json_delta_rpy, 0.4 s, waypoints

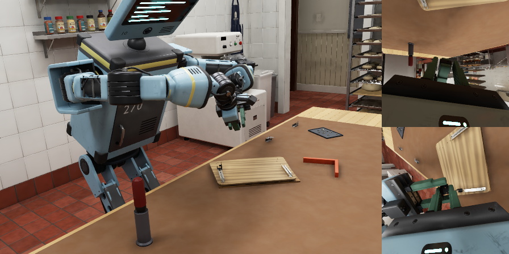R 480 110 979, -15 60 -79, 51 -63 -58, 17. L 477 116 977, 51 -63 -58, 84 49 21, 36. Base. Camera 1190 -922 1352, -64 71 -29, 75 65 -6

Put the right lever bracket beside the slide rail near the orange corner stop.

{"right": {"position": {"x": 0.8, "y": -0.4, "z": 0.4}, "rotation": {"roll": -0.2, "pitch": -0.1, "yaw": 0.0}, "grip": 0.00}, "left": {"position": {"x": -18.3, "y": 26.5, "z": 20.1}, "rotation": {"roll": 0.7, "pitch": 0.8, "yaw": 0.0}}, "base": {"forward": -0.1, "left": 0.1, "turn_left": 0.0}}
